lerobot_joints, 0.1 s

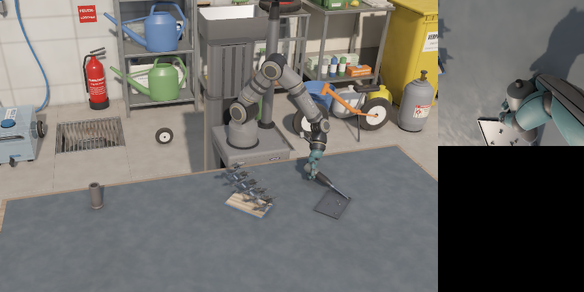R joints -33 23 18 123 -71 54 -58, 421 166 815, 91 -39 -16, -20 -6 -98, 1, tips 13 29 103, 18 45 104, 4 42 103. Torso joints 430. Base. Camera 1742 -602 1843, -82 24 -52, 27 96 1
{"j1.pos": -33.2, "j2.pos": 22.5, "j3.pos": 17.8, "j4.pos": 123.1, "j5.pos": -70.8, "j6.pos": 53.8, "j7.pos": -57.8, "grip.pos": 2, "thumb_x.pos": 12.7, "thumb_y.pos": 29.2, "thumb_z.pos": 103.1, "index_x.pos": 17.7, "index_y.pos": 44.8, "index_z.pos": 104.2, "middle_x.pos": 3.8, "middle_y.pos": 41.6, "middle_z.pos": 103.0, "t1.pos": 429.7, "forward.pos": 0.0, "left.pos": 0.0, "turn_left.pos": 0.0}

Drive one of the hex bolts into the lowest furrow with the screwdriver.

{"j1.pos": -32.9, "j2.pos": 21.0, "j3.pos": 18.2, "j4.pos": 123.9, "j5.pos": -69.6, "j6.pos": 53.5, "j7.pos": -58.4, "grip.pos": 0, "thumb_x.pos": 13.8, "thumb_y.pos": 32.2, "thumb_z.pos": 102.1, "index_x.pos": 17.4, "index_y.pos": 41.7, "index_z.pos": 103.3, "middle_x.pos": 4.3, "middle_y.pos": 38.1, "middle_z.pos": 101.2, "t1.pos": 429.8, "forward.pos": 0.0, "left.pos": 0.1, "turn_left.pos": 0.0}
